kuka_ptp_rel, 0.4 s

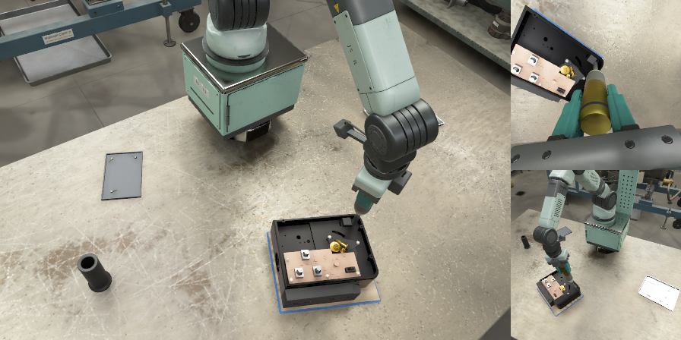R joints 17 36 14 99 6 51 -28, 484 -43 241, -6 22 -97, -30 92 23, 33. Camera 662 -489 829, -46 40 -80, 57 82 8

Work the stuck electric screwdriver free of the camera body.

PTP_REL {A1 0.02, A2 -0.10, A3 0.01, A4 0.01, A5 0.01, A6 0.10, A7 0.00}
GRIP(0.2)
